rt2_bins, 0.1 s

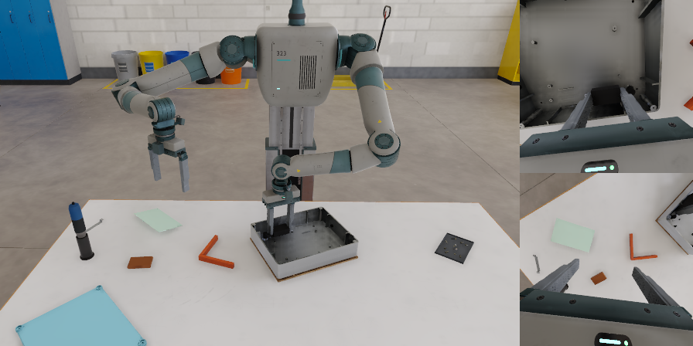R 435 -441 257, 0 0 -100, 57 82 0, 128. L 406 -63 45, -2 -1 -100, 40 -92 1, 64. Base. Camera 1604 -110 896, -89 -2 -46, -2 100 -1

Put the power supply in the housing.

0 128 128 128 128 128 128 0 128 128 128 128 128 128 136 128 128 128
